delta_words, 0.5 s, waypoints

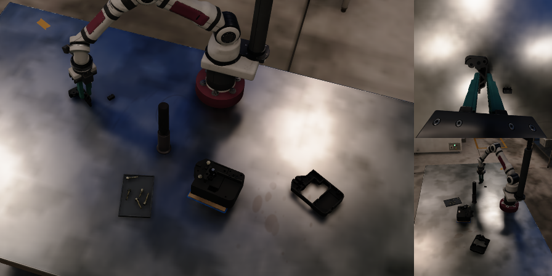R -331 1536 1327, -5 100 7, 80 0 60, 16. Camera 1568, 4 80 60, 100 -5 0

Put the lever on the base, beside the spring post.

R right 36 up 87 near 58 tipnear 1 cw 7 close 16
